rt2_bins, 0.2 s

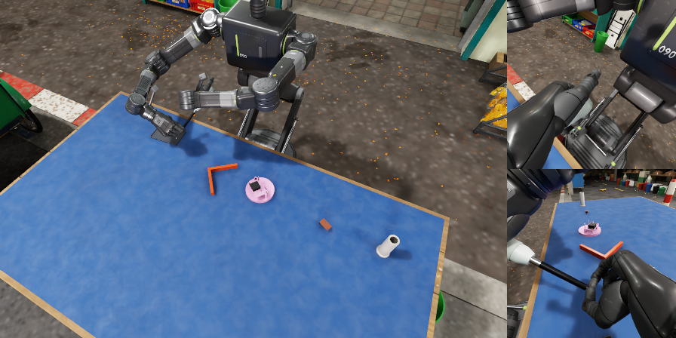R 468 -148 106, -52 37 -77, 47 87 11, 0, tips 19 38 106, 20 51 108, 7 45 63, -10 43 56, -22 41 51. L 289 -66 188, -61 46 -64, 54 84 9, 0, tips 67 -95 78, 21 -47 87, 5 -43 83, -11 -37 76, -29 -43 72. Base. Camera 1131 563 1065, -52 -28 -81, -46 89 -1

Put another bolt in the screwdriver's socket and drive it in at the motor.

0 128 128 128 128 128 128 255 128 127 128 128 129 129 128 127 130 128 127 131 128 127 130 128 128 128 128 128 128 255 128 128 128 128 128 128 128 128 128 128 128 128 128 128 128 128 128 128
